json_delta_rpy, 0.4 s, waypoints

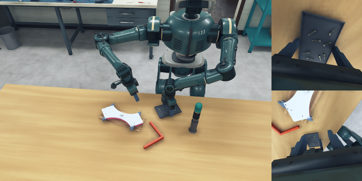R 398 -294 171, -13 23 -96, -86 -50 0, 62. L 354 -94 20, 0 0 -100, 90 43 0, 96. Base. Camera 1273 -139 1123, -69 -12 -72, -13 99 -4

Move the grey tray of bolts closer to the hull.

{"right": {"position": {"x": -0.1, "y": 0.0, "z": 0.1}}, "left": {"position": {"x": -0.6, "y": 0.3, "z": -6.4}, "rotation": {"roll": 0.0, "pitch": 0.0, "yaw": 0.1}, "grip": 0.78}, "base": {"forward": 0.0, "left": -0.1, "turn_left": 0.0}}
